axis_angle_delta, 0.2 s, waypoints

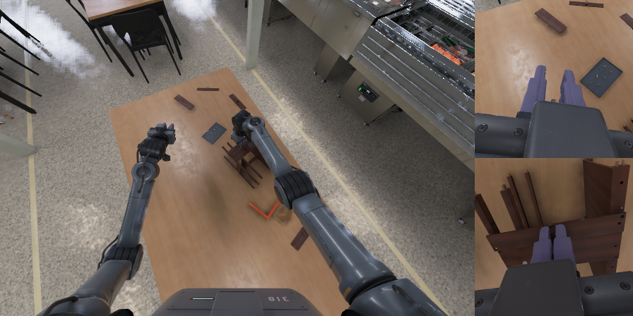R 615 -18 174, 0 0 -100, 67 -75 0, 7. L 621 317 323, 82 11 -57, 1 -99 -17, 22. Base. Head 0 68. Camera 217 0 943, 38 0 -93, 0 -100 0

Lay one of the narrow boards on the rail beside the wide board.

right position: 0.0 0.0 -0.1; rotation: 0.11 -0.97 -0.21 0.1; gripper: 0.0
base: 0.0 0.0 0.0
